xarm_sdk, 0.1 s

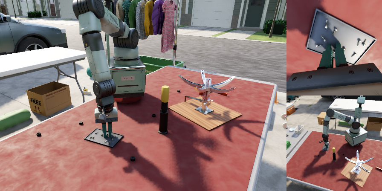R -139 -433 15, 0 0 -100, -100 -1 0, 12. Camera -134 -1239 548, 18 90 -40, 98 -19 1
arm.set_servo_cartesian([-138.7, -432.8, 15.0, 180.0, 0.0, -89.3])
arm.set_gripper_position(108)

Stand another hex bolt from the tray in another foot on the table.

arm.set_servo_cartesian([-138.6, -432.8, 15.0, 180.0, -0.1, -89.3])
arm.set_gripper_position(0)
